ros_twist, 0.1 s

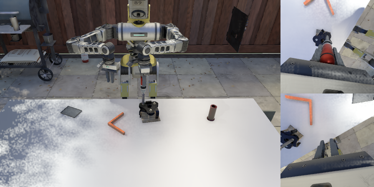R 441 -180 970, 0 -1 -100, -35 -94 0, 18. L 515 19 1003, 0 0 -100, -99 -13 0, 33. Base. Camera 1594 -27 1685, -82 2 -58, 2 100 1

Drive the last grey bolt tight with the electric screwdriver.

right_twist: {linear: {x: 0.000, y: 0.000, z: 0.000}, angular: {x: 0.00, y: 0.00, z: 0.00}}
right_gripper: {position: 0.018}
left_twist: {linear: {x: 0.000, y: 0.000, z: 0.000}, angular: {x: 0.00, y: 0.00, z: 0.00}}
left_gripper: {position: 0.024}
cmd_vel: {linear: {x: 0.000, y: 0.000}, angular: {z: 0.00}}
